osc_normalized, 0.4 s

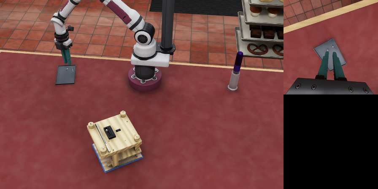R -36 -410 59, 5 4 -100, 37 93 5, 13. Camera 1340 169 1224, -71 -10 -70, -13 99 -1

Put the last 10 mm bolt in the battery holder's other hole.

[-0.063, -0.030, -0.184, -0.059, -0.025, 0.050, 0.67]
